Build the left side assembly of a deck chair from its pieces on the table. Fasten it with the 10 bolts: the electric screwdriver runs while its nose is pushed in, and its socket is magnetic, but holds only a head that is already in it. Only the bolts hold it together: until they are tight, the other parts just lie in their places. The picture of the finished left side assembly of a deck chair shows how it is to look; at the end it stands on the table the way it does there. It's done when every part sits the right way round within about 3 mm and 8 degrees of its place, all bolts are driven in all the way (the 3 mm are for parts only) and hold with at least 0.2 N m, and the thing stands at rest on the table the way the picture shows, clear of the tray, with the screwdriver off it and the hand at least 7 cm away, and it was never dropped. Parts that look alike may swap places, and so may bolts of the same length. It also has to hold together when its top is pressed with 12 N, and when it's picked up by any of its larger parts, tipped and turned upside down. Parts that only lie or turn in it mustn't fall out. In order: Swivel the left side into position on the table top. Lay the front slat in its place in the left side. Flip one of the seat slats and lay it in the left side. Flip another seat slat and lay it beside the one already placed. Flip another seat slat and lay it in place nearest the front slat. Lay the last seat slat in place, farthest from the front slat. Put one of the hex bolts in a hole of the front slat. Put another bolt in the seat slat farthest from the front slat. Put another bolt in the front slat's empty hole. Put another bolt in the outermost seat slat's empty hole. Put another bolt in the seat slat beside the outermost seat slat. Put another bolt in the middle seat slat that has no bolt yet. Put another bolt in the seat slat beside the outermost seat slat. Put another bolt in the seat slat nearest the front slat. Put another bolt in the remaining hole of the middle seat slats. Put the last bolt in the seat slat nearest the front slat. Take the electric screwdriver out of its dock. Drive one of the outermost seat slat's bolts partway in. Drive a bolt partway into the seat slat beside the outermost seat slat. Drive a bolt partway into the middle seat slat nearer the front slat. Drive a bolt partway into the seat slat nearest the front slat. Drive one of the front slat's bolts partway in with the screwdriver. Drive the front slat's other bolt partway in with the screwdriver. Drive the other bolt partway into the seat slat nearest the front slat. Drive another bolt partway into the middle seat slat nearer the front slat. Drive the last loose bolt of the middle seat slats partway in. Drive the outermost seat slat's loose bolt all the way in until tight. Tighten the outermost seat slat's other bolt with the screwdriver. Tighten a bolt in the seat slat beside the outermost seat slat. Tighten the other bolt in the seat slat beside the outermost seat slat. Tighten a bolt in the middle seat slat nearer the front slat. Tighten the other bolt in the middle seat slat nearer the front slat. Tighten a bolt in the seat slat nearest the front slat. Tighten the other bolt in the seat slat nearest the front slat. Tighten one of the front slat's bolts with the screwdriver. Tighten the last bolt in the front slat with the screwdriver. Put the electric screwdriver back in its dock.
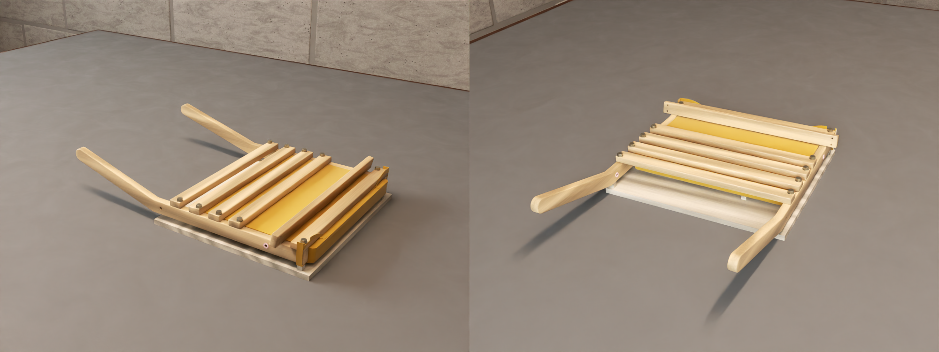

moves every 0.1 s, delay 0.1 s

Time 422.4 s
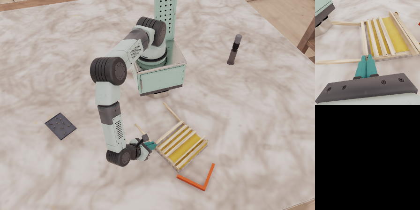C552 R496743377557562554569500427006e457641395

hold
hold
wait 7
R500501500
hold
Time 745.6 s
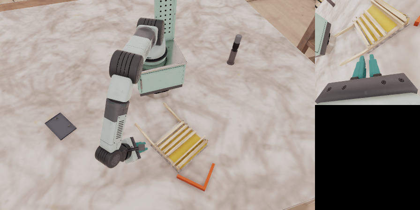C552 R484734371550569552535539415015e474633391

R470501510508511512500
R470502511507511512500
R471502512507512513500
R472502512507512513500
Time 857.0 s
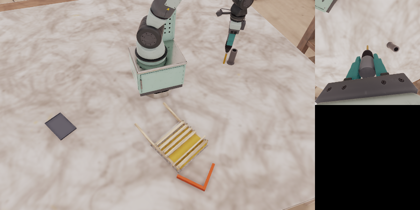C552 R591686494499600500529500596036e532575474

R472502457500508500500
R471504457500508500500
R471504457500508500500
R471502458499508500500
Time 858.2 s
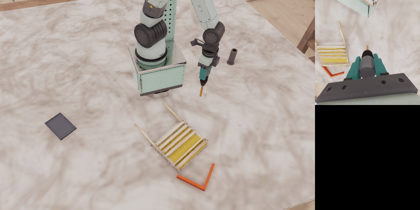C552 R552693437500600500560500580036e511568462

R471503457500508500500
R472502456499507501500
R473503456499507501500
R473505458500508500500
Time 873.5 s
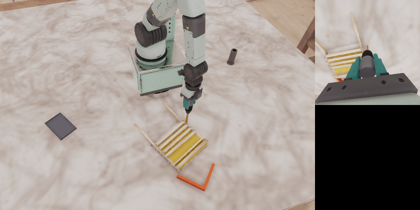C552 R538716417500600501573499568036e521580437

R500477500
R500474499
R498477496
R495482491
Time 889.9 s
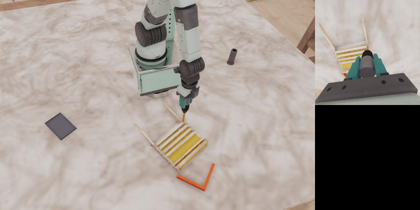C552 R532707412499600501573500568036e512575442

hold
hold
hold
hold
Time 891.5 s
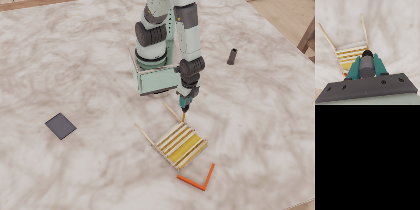C552 R532706412499600501573500568036e512575442

hold
hold
hold
hold
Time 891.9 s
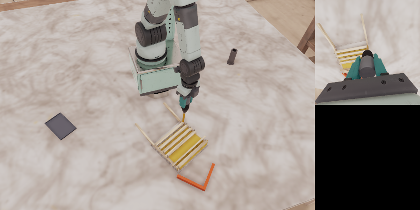C552 R532706412499600501573500568036e512575442

hold
hold
hold
hold
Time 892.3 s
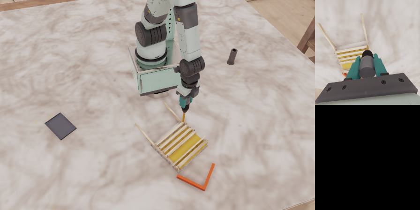C552 R532706412499600501573500568036e512575442

hold
hold
hold
hold
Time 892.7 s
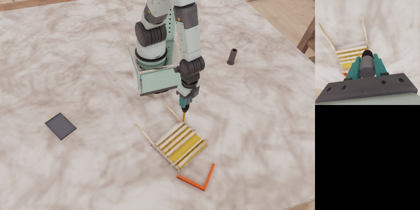C552 R532706412499600501573500568036e512575442

hold
hold
hold
hold
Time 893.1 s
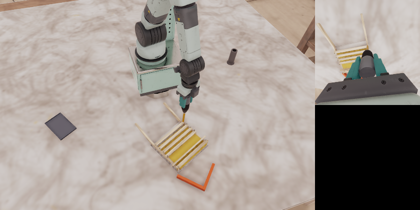C552 R532706412499600501573500568036e512575442

hold
hold
hold
hold
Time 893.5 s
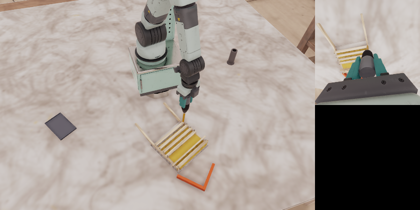C552 R532706412499600501573500568036e512575442

hold
hold
hold
hold
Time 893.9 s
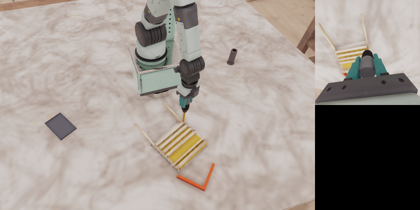C552 R532706412499600501573500568036e512575442

hold
hold
hold
hold
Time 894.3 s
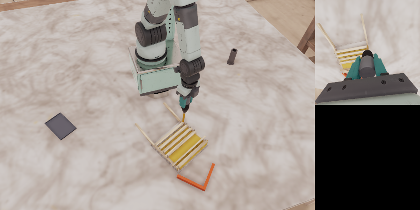C552 R532706412499600501573500568036e512575442

hold
hold
hold
hold
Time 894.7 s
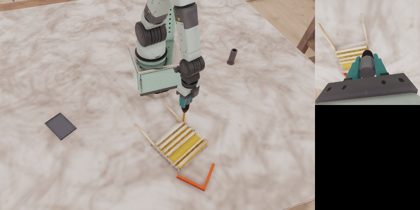C552 R532706412499600501573500568036e512575442

hold
hold
hold
hold
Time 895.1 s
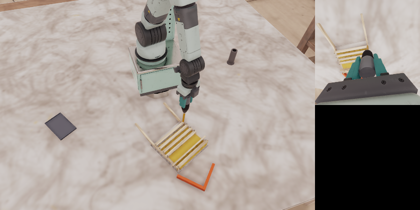C552 R532706412499600501573500568036e512575442

hold
hold
hold
hold
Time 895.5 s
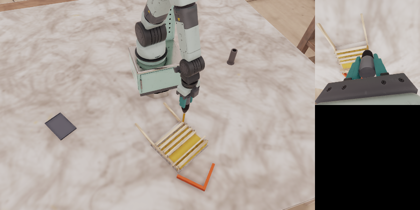C552 R532706412499600501573500568036e512575442

hold
hold
hold
hold
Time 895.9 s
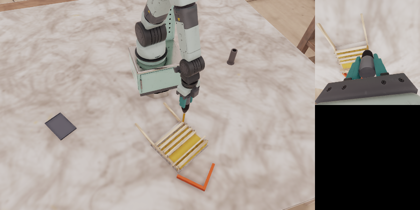C552 R532706412499600501573500568036e512575442

hold
hold
hold
hold
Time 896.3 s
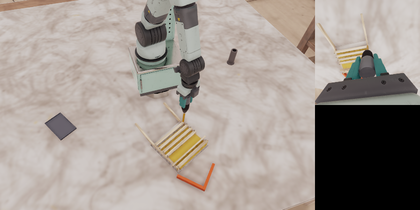C552 R532706412499600501573500568036e512575442

hold
hold
hold
hold
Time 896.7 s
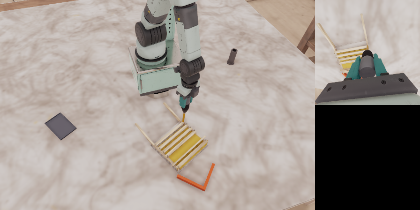C552 R532706412499600501573500568036e512575442

hold
hold
hold
hold
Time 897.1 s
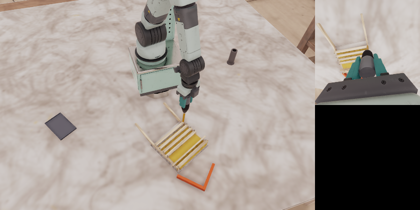C552 R532706412499600501573500568036e512575442

hold
hold
hold
hold
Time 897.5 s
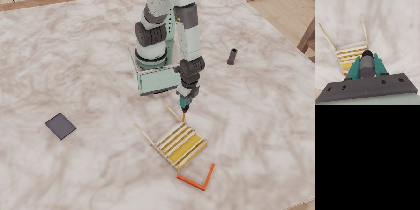C552 R532706412499600501573500568036e512575442

hold
hold
hold
hold
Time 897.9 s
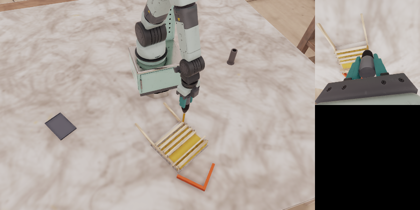C552 R532706412499600501573500568036e512575442

hold
hold
hold
R500498499
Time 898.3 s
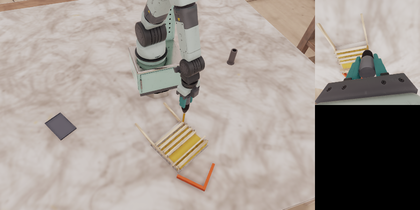C552 R532706412499600501573500568036e512575442

R500497499
R502497497502500502500e506501500
R506498494504500504500
R509499492506500506500
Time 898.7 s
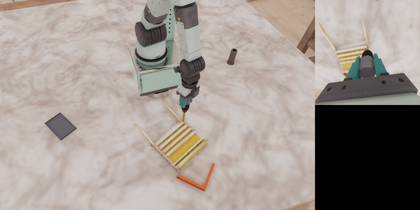C552 R533706411497600504573500568036e515576441

R509499491507500506500
R508500491507500506500
R507500492506500506500
R507501493505500505500
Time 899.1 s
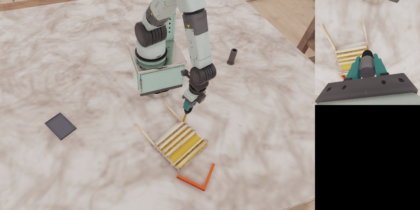C552 R536706407489598513573499568036e519580437

R506501494505500505500
R506502493505500505500
R506502493506500506500
R507502493506500506500
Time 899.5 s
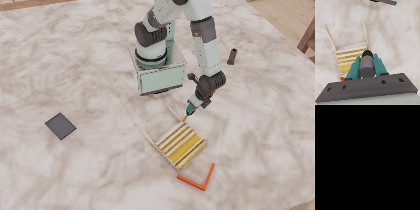C552 R539707404481596521573500568036e524585432

R507502493506500506500
R505502495504500504500
hold
R500496500
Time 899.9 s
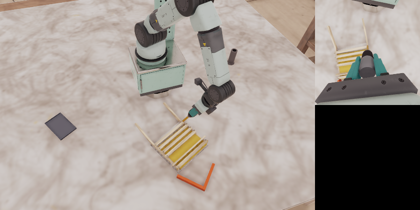C552 R542708401473592529573500568036e529591427

R499490501498500498500
R498488503495500495500
R496490505491500491500
R495492506489500490500
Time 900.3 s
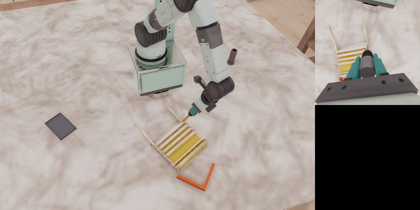C552 R541705402476594525573500568036e526587430

R494492506488500489500
R494494506489500489500
R495496506489500490500
R497497505492499493500
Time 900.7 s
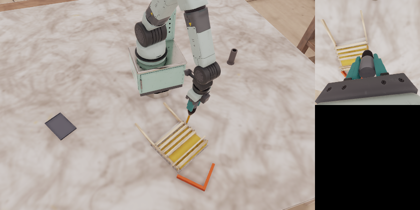C552 R539703405493599508573500568036e517578439

hold
hold
hold
hold
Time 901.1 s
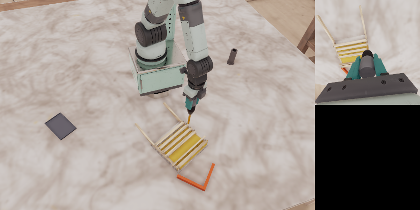C552 R538702406499600501573500569036e514575443

hold
hold
hold
hold
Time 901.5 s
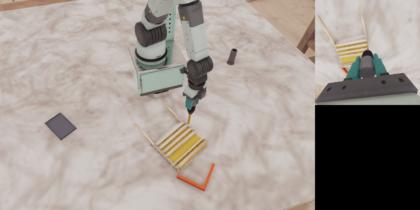C552 R538702406499600501573500569036e514575443

hold
hold
hold
hold
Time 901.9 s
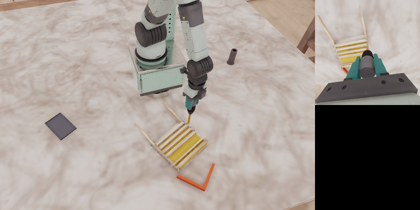C552 R538702406499600501573500569036e514575443

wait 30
R499499500
R497501502
R497502503
R497503504
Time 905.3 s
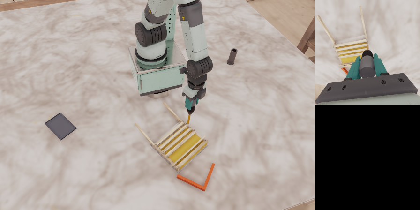C552 R537703406499600501573500569036e514575442

R497503503
R498503501
R499503500
R500503500
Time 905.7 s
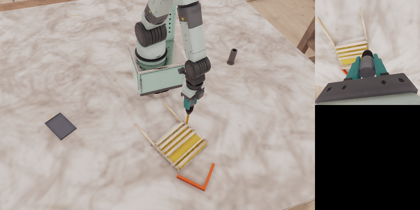C552 R537704407499600501573500569036e514576442

R500502500
R500501499
R500503499
R500504499
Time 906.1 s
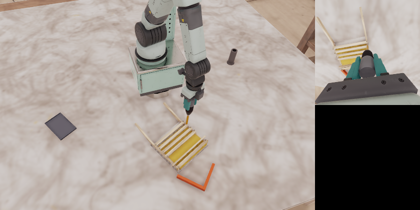C552 R536705407499600502573500569036e515576441

R500504500
hold
R500502499
R500499500
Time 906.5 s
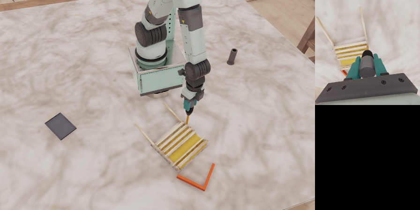C552 R537706407499600502572500569036e515576440

R500498500
R500499500
hold
hold
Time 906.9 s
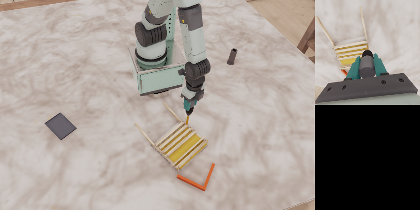C552 R537706407499600501573500569036e515576441

hold
hold
hold
hold
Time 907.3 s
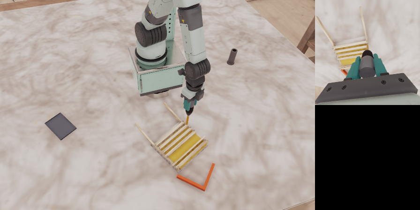C552 R537706407499600501573500569036e515576441

hold
hold
hold
R499501500
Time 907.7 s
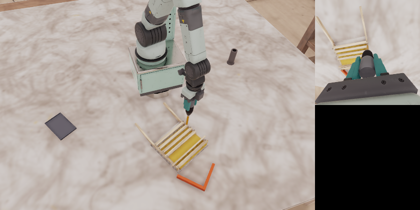C552 R537706407499600501573500569036e515576441

R499505500
R499506500
hold
R500500501
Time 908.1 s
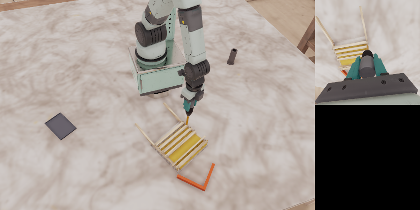C552 R536706407499600501572500569036e515577440

R500497501
R500497501
hold
R500502500
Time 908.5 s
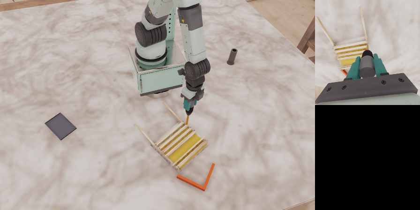C552 R537706407499600501573500569036e515576441

R500506499
R500506500
hold
R500500501
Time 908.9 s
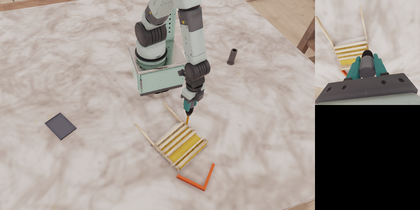C552 R537707407499600501573500569036e515577440

R499496500
R499496500
hold
R500501500
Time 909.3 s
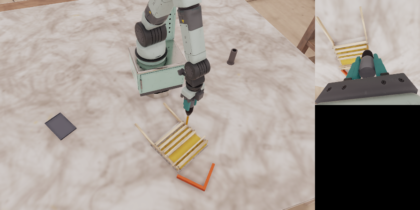C552 R536706407499600501573500569036e515576441

R500505500
R500505500
hold
R500499500
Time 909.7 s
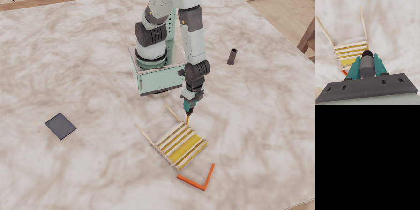C552 R537707407499600501573500569036e515577440

R500496501
R500496501
hold
R500497500
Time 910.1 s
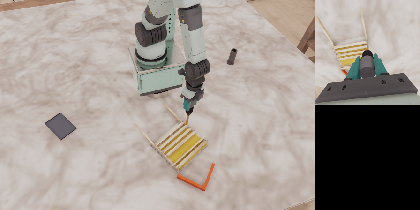C552 R536706407499600501573500569036e515576441

hold
hold
hold
hold
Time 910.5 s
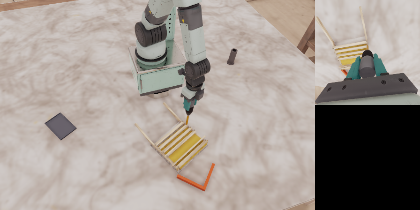C552 R536705407499600501573500569036e515576441

hold
hold
hold
R500500500
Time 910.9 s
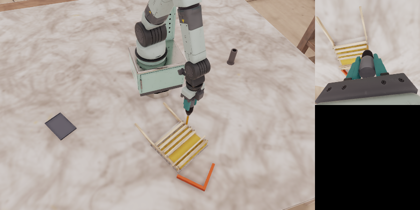C552 R536705407499600501573500569036e515576441

R500504500
R500506500
R500505500
R500502500
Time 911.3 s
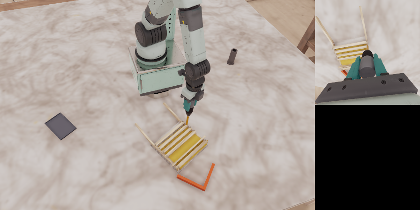C552 R537707407499600501573500569036e515577440

R499498500
R499497500
R499498500
R499500500
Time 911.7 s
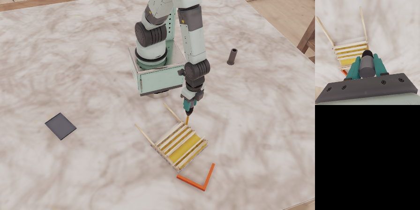C552 R536706407499600501573500569036e515576440

R500503500
R500506501
hold
R500501500
